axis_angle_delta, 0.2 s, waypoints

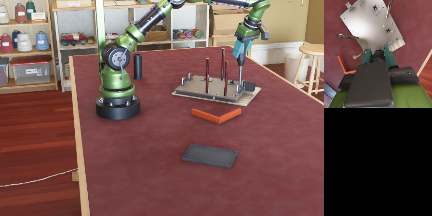R 502 43 185, -18 33 -93, 88 47 -1, 37. Camera -162 -1522 617, 20 91 -37, 98 -22 -1

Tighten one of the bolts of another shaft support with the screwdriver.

position: -0.1 0.0 -0.3; rotation: -0.76 0.64 -0.06 0.1; gripper: 2.0
